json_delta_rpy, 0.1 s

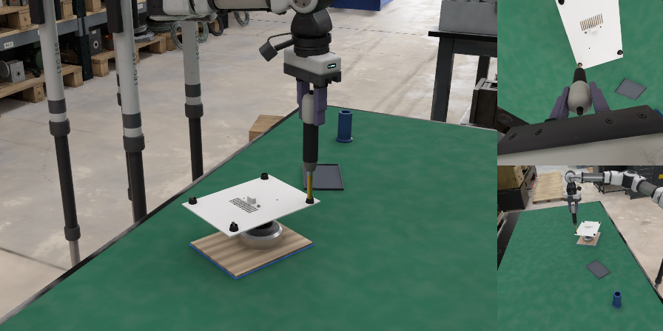R 735 -394 280, 2 3 -100, -87 49 -1, 35. Base. Camera 1157 -1436 670, -43 81 -40, 88 47 -1

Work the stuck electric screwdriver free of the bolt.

{"arm": {"position": {"x": 1.2, "y": 3.4, "z": 1.0}, "rotation": {"roll": -0.4, "pitch": 0.1, "yaw": 0.1}, "grip": 0.22}}
